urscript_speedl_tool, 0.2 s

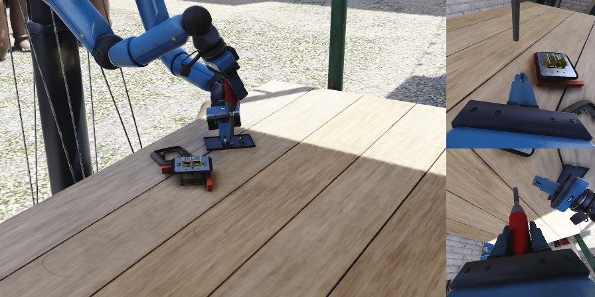R 26 503 1554, 44 87 22, -45 1 89, 38. L -7 673 1616, 5 46 -89, -99 12 0, 3. Base. Camera 740, -1 39 92, 100 2 0

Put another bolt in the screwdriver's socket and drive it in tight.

speedl(in_tool([0.000, 0.000, 0.000, 0.00, 0.00, 0.00]), a=5) # right
rq_move(179) # right
speedl(in_tool([0.064, -0.025, 0.078, 0.37, 0.62, -0.48]), a=5) # left
rq_move(255) # left
set_base([0.000, 0.000, 0.00])
